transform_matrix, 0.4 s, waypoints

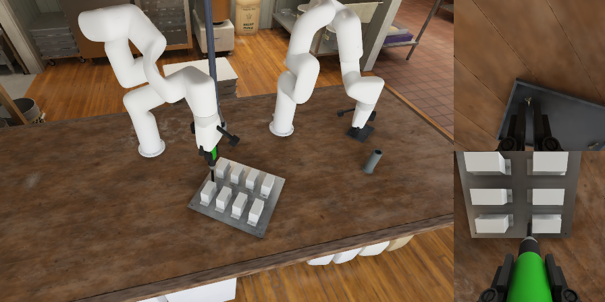R 367 -87 985, 4 6 -100, 79 -61 -1, 34. L 189 667 792, 3 4 -100, -80 60 0, 8. Camera 989 -172 1624, -68 16 -71, 22 98 0
right matrix: 0.609 0.792 0.037 0.367 0.790 -0.610 0.057 -0.087 0.068 -0.006 -0.998 0.985; gripper: 0.034
left matrix: -0.595 -0.803 0.027 0.189 -0.802 0.596 0.042 0.667 -0.050 0.004 -0.999 0.792; gripper: 0.008

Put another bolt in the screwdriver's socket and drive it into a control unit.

right matrix: 0.609 0.792 0.037 0.367 0.790 -0.610 0.057 -0.087 0.067 -0.005 -0.998 0.986; gripper: 0.000
left matrix: -0.595 -0.803 0.027 0.189 -0.802 0.596 0.045 0.668 -0.052 0.005 -0.999 0.789; gripper: 0.009
